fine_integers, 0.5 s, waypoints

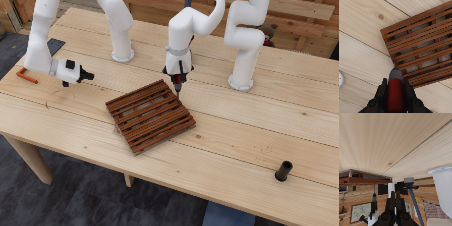R 350 -367 96, -43 74 -52, -89 -45 8, 2. L 324 75 200, 1 1 -100, 48 -88 0, 32. Camera 1209 348 1122, -59 -21 -78, -32 95 -1
34968,-36733,9603,-20188,12962,12016,201,32388,7529,19969,-30393,-7773,-216,3182

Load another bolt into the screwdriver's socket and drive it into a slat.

34417,-26836,8800,-18924,11265,12930,0,32255,7594,19487,-30432,-7785,-334,0
